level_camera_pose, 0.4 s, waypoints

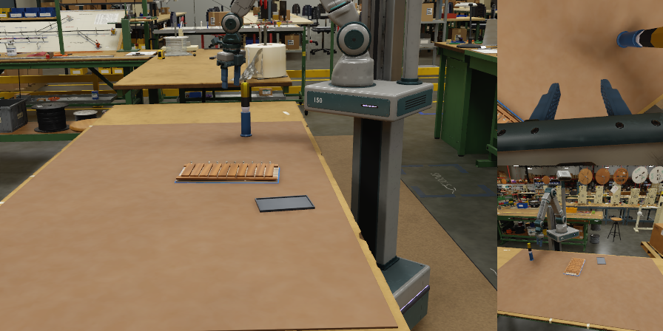R -72 311 2126, -6 99 11, 63 -5 77, 56. Base. Camera 547, -1 28 96, 100 2 0
R482578781494599511563495577056 B500500500

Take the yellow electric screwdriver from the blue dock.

R495568820499600500571500571056
